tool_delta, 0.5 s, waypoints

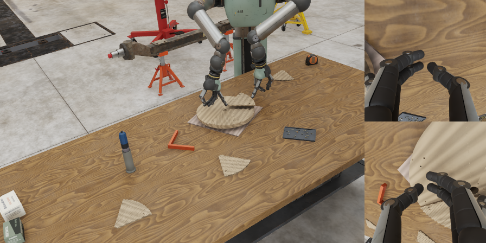R 29 953 1654, -30 95 -10, 89 31 32, 5, tips 0 -12 145, 23 11 146, 0 11 147, -23 101 131. L 360 962 1778, 20 98 8, 91 -21 35, 5, tips 0 13 145, 23 -11 146, 0 -11 147, -23 -98 134. Base. Camera 1801, -6 53 84, 99 11 0

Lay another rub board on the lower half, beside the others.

R501512516497499499501t500500500i500500500m500500500r500514482 L500493500487499502499t500500500i500500500m500500500r500485482 B500500500
